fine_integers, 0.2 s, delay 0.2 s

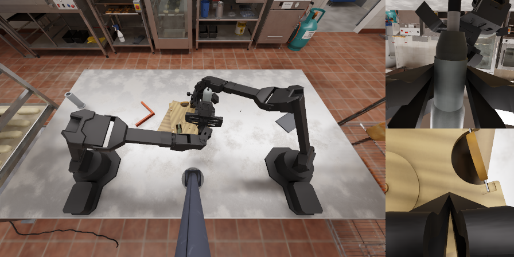R 407 5 809, 3 35 -94, 100 -10 0, 0. L 291 -60 963, 98 -17 -13, 17 99 1, 29. Head 0 60. Camera -93 0 1412, 50 0 -87, 0 -100 0
40684,519,80895,-21301,-19341,-3809,0,29078,-5991,96318,1487,16942,-1210,2919,6,10462

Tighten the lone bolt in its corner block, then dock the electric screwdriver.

40686,521,80895,-21297,-19340,-3793,0,29075,-6004,96145,1447,16949,-1251,1886,6,10462
